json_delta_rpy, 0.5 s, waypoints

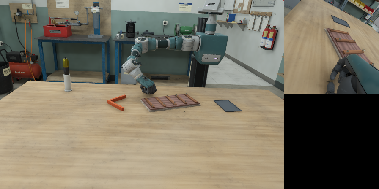R 422 -448 2, -12 12 -99, 39 92 6, 1, tips 17 34 106, 19 56 108, 7 44 69, -10 41 61, -22 40 55. Base. Camera 1684 -523 527, -92 2 -38, 1 100 4

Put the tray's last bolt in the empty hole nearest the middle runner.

{"arm": {"position": {"x": 7.5, "y": -3.2, "z": 9.3}, "rotation": {"roll": 0.0, "pitch": 0.0, "yaw": -0.1}, "grip": 0.00, "thumb": {"thumb_x": 0.0, "thumb_y": 1.4, "thumb_z": -0.1}, "index": {"index_x": -1.0, "index_y": 2.0, "index_z": 0.0}, "middle": {"middle_x": -1.0, "middle_y": -0.1, "middle_z": 4.8}, "ring": {"ring_x": 0.0, "ring_y": -0.1, "ring_z": 5.2}, "little": {"little_x": 0.0, "little_y": -1.0, "little_z": 3.3}}, "base": {"forward": 0.0, "left": 0.1, "turn_left": 0.0}}
